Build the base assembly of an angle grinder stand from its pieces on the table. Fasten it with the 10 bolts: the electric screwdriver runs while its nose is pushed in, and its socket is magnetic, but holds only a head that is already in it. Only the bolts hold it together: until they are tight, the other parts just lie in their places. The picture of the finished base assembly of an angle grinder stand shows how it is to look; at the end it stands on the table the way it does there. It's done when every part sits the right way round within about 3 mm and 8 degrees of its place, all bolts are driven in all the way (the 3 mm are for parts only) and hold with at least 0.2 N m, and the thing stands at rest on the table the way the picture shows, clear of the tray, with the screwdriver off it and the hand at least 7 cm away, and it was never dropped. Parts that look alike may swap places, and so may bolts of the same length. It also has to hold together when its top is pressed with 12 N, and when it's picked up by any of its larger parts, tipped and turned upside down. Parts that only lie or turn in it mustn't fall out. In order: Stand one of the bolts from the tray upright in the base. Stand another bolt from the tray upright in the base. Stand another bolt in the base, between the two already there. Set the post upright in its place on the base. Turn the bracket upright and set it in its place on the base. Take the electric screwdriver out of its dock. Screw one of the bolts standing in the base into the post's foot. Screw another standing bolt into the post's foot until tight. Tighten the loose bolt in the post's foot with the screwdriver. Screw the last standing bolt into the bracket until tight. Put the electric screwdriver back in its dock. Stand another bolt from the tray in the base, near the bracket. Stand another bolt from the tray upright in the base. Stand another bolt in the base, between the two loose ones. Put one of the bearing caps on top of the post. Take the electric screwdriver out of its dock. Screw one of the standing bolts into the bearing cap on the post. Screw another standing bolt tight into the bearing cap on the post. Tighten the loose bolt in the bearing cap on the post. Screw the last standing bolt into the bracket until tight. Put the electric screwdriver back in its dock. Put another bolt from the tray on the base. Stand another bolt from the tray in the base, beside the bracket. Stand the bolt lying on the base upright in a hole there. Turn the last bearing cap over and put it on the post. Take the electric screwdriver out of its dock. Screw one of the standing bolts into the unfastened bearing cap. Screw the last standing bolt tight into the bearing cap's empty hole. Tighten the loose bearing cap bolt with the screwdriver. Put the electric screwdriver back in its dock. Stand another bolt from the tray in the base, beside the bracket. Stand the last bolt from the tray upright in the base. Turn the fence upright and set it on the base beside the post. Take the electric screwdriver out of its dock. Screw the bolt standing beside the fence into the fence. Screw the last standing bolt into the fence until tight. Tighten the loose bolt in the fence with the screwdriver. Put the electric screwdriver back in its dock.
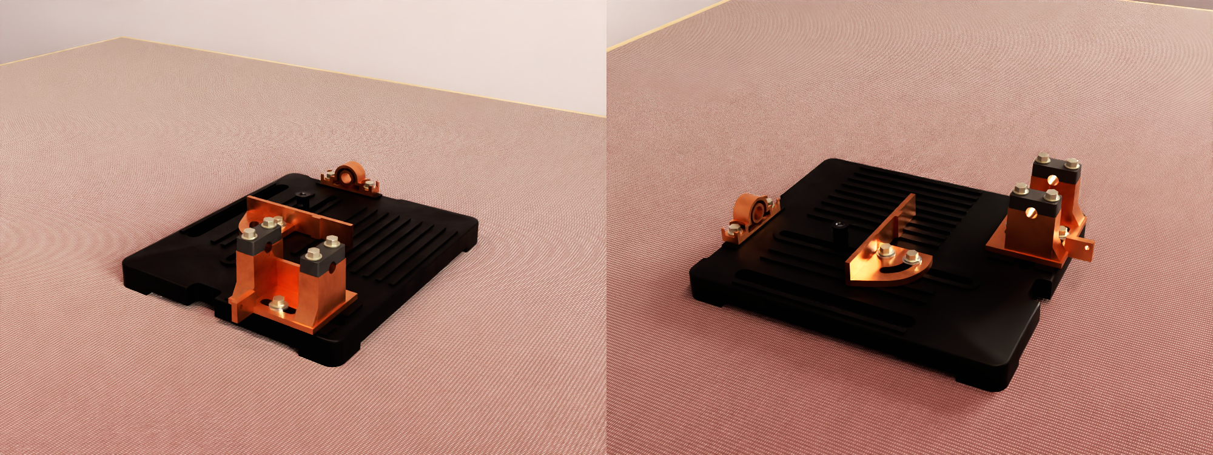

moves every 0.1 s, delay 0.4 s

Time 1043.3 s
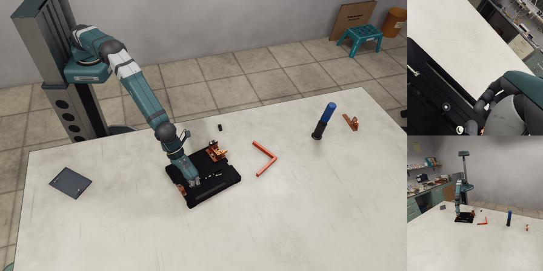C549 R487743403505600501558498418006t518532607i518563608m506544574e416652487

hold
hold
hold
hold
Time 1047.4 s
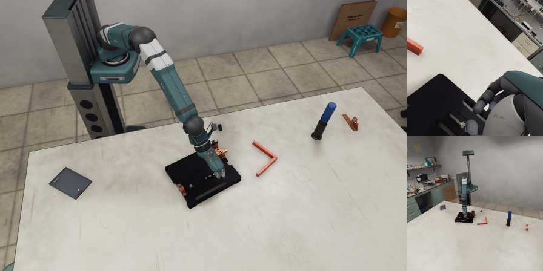C549 R512747415507600504554500416005t518532607i518562608m506544574e445643490

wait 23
R501501500
R503506501500500500500
R505512502
R505516503500499500500
R504515502
R502512501
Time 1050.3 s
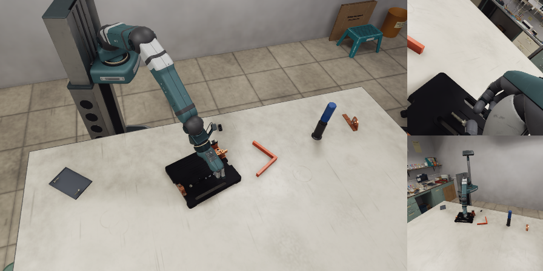C549 R512748415507600505554500416005t518532607i518562608m506544574e445644489

R501507500
hold
hold
Rt499500500
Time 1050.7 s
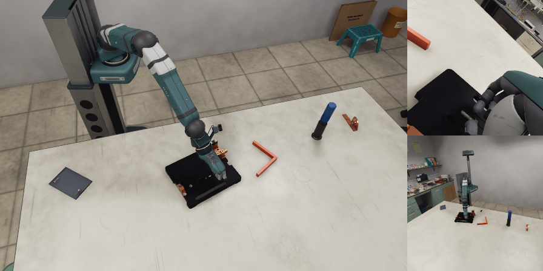C549 R514754415507600505555500417005t518532607i518562608m506544574e447648489

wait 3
R500502501
Rt500504500i500495500
hold
hold
Rt500502500i500495500
hold
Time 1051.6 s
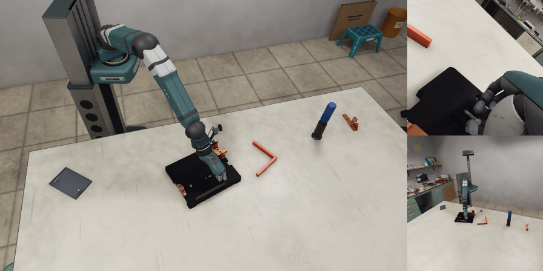C549 R514754415507600505555500417004t517533606i518561608m506544574e447648488

Rt500499500i500495500
Ri500499500
Rt501502499i501497499m500500499
Rm500500497
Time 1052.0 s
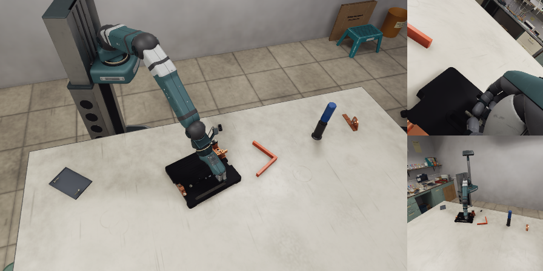C549 R514754415507600505555500417000t518537606i519556608m506544574e447648488

hold
Rt500503499i500497499m500500497
Rm500500497
Rt500504498i500496498m500500497
